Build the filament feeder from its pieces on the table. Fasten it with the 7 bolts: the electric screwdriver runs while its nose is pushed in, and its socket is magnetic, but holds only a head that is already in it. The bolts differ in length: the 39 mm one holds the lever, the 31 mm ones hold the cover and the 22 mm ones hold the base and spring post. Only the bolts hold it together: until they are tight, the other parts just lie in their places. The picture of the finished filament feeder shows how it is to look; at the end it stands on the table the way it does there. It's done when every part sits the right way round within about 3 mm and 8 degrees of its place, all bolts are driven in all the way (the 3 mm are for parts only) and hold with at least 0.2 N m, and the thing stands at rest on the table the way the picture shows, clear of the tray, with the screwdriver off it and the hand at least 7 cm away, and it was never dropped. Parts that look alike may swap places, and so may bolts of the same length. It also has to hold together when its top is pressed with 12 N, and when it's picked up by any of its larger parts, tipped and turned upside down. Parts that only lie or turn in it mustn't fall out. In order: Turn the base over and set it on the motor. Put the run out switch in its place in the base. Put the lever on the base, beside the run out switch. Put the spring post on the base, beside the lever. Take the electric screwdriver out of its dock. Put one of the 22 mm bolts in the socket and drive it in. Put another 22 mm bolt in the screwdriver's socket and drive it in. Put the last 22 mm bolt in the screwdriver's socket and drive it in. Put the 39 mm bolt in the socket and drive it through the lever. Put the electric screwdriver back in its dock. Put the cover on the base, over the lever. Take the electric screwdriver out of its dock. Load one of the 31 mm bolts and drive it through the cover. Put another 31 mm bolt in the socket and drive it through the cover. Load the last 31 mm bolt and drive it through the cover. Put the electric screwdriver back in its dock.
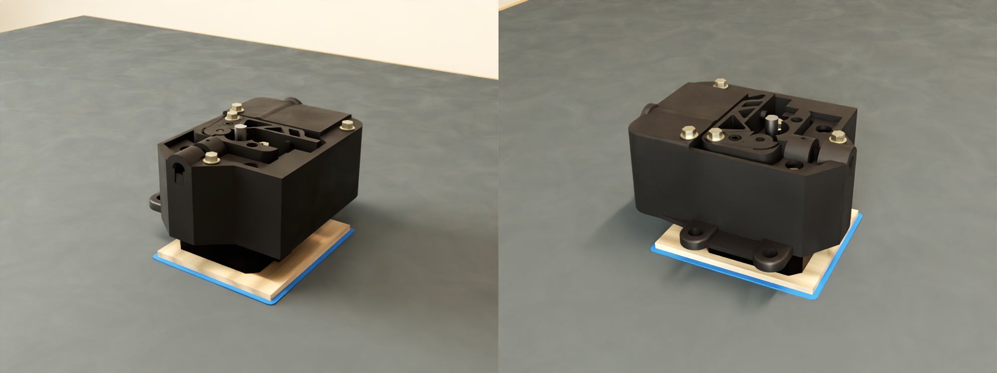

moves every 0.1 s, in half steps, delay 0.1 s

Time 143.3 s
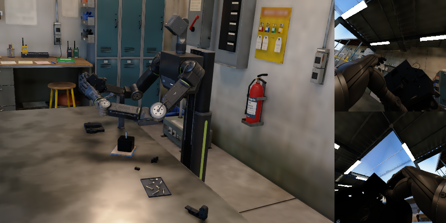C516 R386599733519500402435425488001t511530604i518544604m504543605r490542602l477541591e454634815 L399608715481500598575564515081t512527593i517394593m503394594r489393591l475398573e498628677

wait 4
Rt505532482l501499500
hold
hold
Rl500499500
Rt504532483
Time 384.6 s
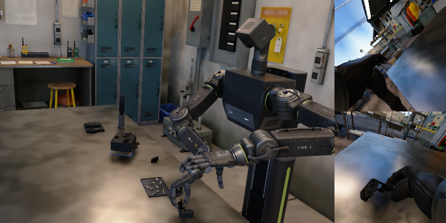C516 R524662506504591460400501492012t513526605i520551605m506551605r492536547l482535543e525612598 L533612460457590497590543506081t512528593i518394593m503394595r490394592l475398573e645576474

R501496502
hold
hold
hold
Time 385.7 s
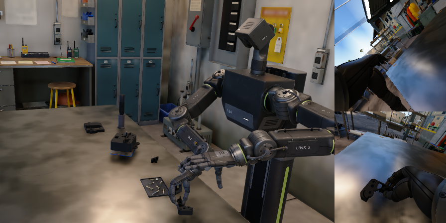C516 R522661509504592460400501492012t512526605i520551605m505550605r492536547l482535543e524612600 L532612462457590498590543507081t512528593i518394593m503394595r490394592l475398573e644576476

B500447500
B500444500
R502498501500498500500 B500446501
R505500497 B500454501
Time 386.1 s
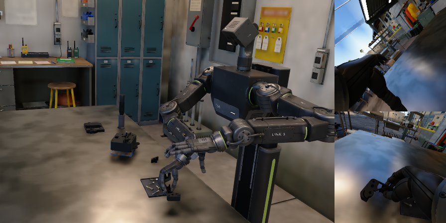C516 R512661531504591459400501492012t512526605i520551605m505550605r492536547l482535543e514612619 L521611484458591497590542506081t512528593i518394593m503394595r490394592l475398573e635576495

B500466501
B500481500
hold
hold
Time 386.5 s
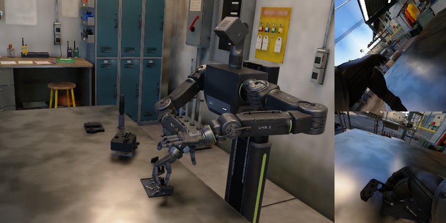C516 R507661542505591460400501491012t512526605i520551605m505550605r492536547l482535543e508612633 L516611495458591497590542507081t512528593i518394593m503394595r490394592l475398573e629576509

hold
hold
hold
hold
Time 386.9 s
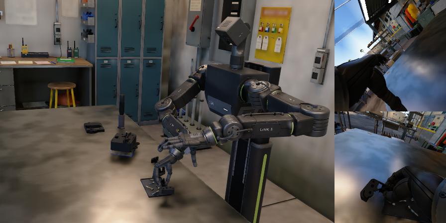C516 R507661541504592460400501491012t512526605i520551605m505550605r492536547l482535543e508612633 L516612494457590497590543507081t512528593i518394593m503394595r490394592l475398573e629576509

hold
hold
hold
hold
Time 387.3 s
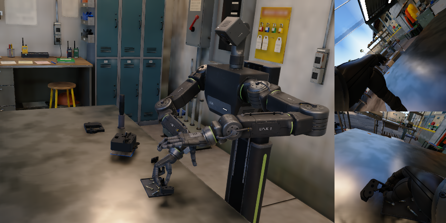C516 R507661541504592460400501491012t512526605i520551605m505550605r492536547l482535543e508612633 L516612494458590497590543507081t512528593i518394593m503394595r490394592l475398573e629576509

hold
hold
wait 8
Rt501514496
hold
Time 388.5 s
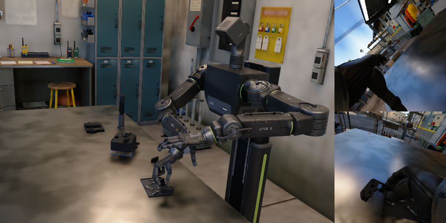C516 R507661541504592460400501491012t512526605i520551605m505550605r492536547l482535543e508612633 L516612494458590497590543507081t512528593i518394593m503394595r490394592l475398573e629576509

Rm500490495
hold
hold
Rm499491496
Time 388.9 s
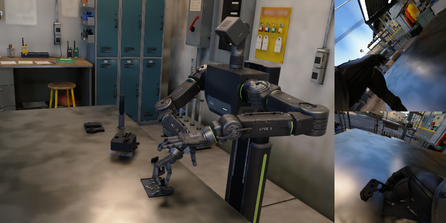C516 R507661541504592460400501491012t513526605i520551605m506550605r492536547l482535543e508612633 L516612494458590497590543507081t512528593i518394593m503394595r490394592l475398573e629576509

Rt501515495m499492496
hold
hold
hold
hold
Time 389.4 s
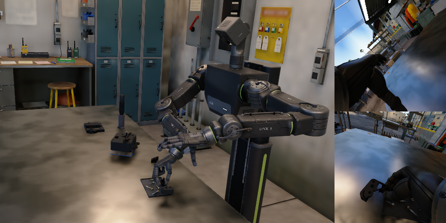C516 R507661541504592460400501491012t513526605i520551605m505550605r492536547l482535543e508612633 L516612494458590497590543507081t512528593i518394593m503394595r490394592l475398573e629576509

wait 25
R497496510500498500500
R488488526500490500500
R475478549500482500500
R461466578500472500500
R451458598500466500500e419470616
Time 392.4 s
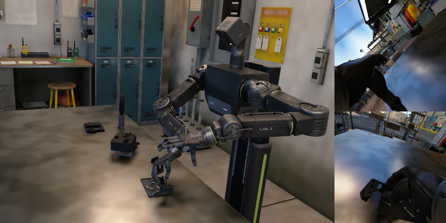C516 R505659544506592460401501487012t513526605i520551605m505550605r492536547l482535542e504611637 L516612494457590497590543507081t512528593i518394593m503394595r490394592l475398573e629576509

R446452609500460500500
R443450611500460500500
R444450609501458498500e442444637
R440450608501458498500
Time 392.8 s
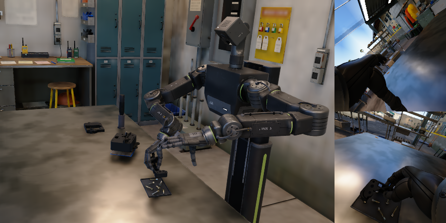C516 R497652561514592462406501467012t513526605i520551605m505550605r492536547l482535542e491606658 L516612495457590497590543507081t512528593i518394593m503394595r490394592l475398573e629576509

R439454610501458498500
R439458611500458500500t500515495e478432635
R438462613498458499500
R440466614501456498500
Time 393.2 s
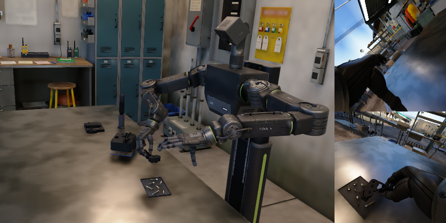C516 R488646576522591466415501448012t513526605i520551605m505550605r492536547l482535542e485596681 L516612494457590497590543507081t512528593i518394593m503394595r490394592l475398573e629576509

R440474614501456498500
R438480613501456498500
R436484615498456499500
R433488616498458499500
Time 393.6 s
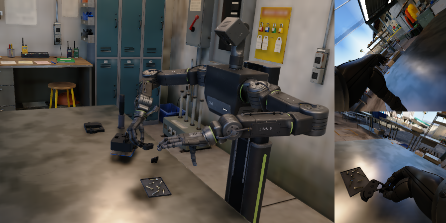C516 R477641597531591474433502426012t512526605i520551605m505550605r492536547l482535542e486585700 L516612494457590497590543507081t512528593i518394593m503394595r490394592l475398573e629576509

R433492618498458499500
R435498619498456499500
R437500617498454499500t501515495
R440500616498454499500e514510523
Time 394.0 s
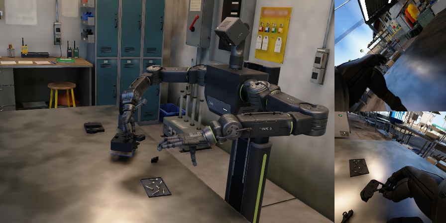C516 R466640617537591482453501412011t512526605i520550605m505550605r492536547l482535542e491583712 L516612495457590497590543507081t512528593i518394593m503394595r490394592l475398573e629576509

R440500614498456499500
R442506606498458499500
R454520589498466499500
R469530566500474500500
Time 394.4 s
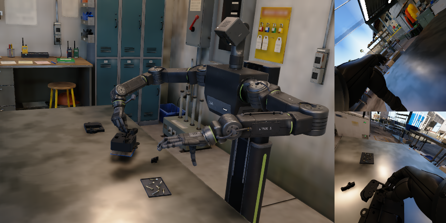C516 R456640635540591490477500403011t512526605i520551605m505550605r492536547l482535542e493585715 L516612495458590497590543507081t512528593i518394593m503394595r490394592l475398573e629576509

R485532539
R494526519
R500516508
R499508504
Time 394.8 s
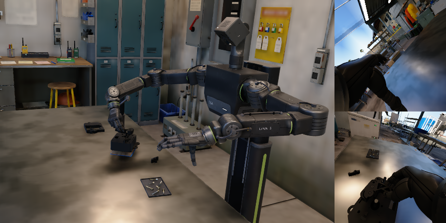C516 R452645644541591494488499401011t512526605i520551605m505550605r492536547l482535542e492588714 L516612495458591497590543507081t512528593i518394593m503394595r490394592l475398573e629576509

R499504502
hold
R502500501
hold
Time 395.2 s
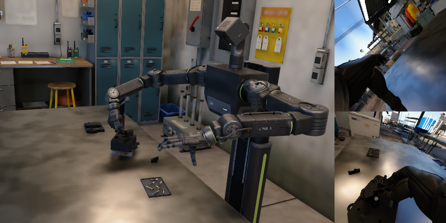C516 R452646644541591494488499401011t512526605i520551605m505550605r492536547l482535542e492588713 L516612495458591497590543507081t512528593i518394593m503394595r490394592l475398573e629576509

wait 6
Rt502515495
hold
hold
hold
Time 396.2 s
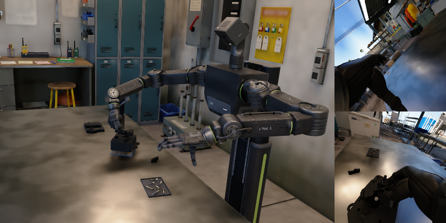C516 R452646644541591494488499401011t513526605i520551605m505550605r492536547l482535542e492588713 L516612495458591497590543507081t512528593i518394593m503394595r490394592l475398573e629576509

hold
Rt501515495
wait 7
Rt500515495
hold
hold
hold
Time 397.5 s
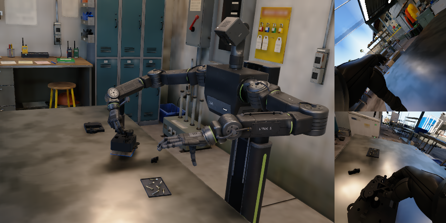C516 R452646644541591494488499401011t513526605i520551605m505550605r492536547l482535542e492588713 L516612495458591497590543507081t512528593i518394593m503394595r490394592l475398573e629576509

hold
hold
hold
hold
hold
hold
hold
hold
hold
hold
hold
hold
hold
hold
Rt501515495
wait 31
Rm499492497
hold
hold
hold
hold
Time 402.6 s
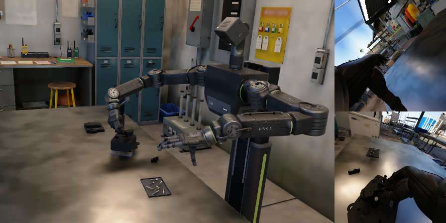C516 R452646644541591494488499401011t513526605i520551605m505550605r492536547l482535542e492588713 L516612495458591497590543507081t512528593i518394593m503394595r490394592l475398573e629576509

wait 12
R502498501501500498500
R502500501500496494500
R502502501499492487500
R502504501499490487500
R502504499499492487500
